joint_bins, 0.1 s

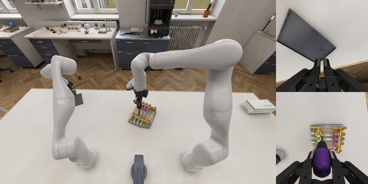R joints 20 30 -40 89 20 68 1, 379 5 233, 0 1 -100, 91 -41 0, 35. L joints -14 59 46 73 -55 65 -90, 601 652 57, 18 -7 -98, 37 93 0, 7. Camera -81 2 826, 68 2 -73, 3 -100 0

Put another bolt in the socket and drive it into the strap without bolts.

128 129 128 129 129 126 127 0 128 128 128 128 128 128 128 26
